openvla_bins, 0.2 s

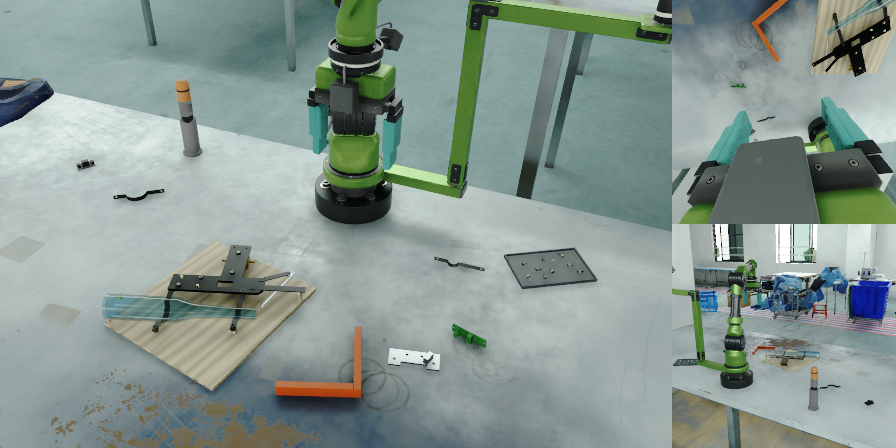R 25 -103 864, 0 80 60, -91 -24 33, 94. Camera 787, 0 -80 -60

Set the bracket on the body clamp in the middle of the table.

132 137 132 128 119 122 241
